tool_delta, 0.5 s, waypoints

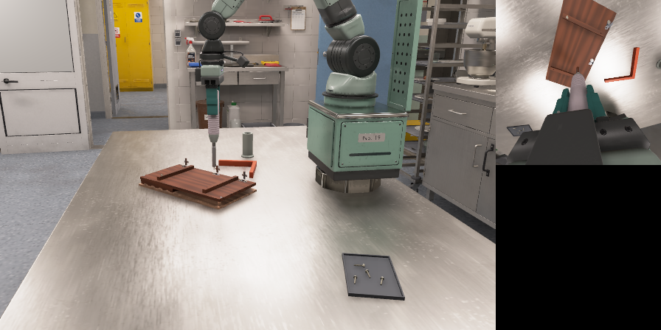R -95 205 1216, 1 100 0, 8 0 100, 32. Camera 443, 0 29 96, 100 0 0

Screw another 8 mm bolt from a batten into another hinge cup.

R496546518500500500469
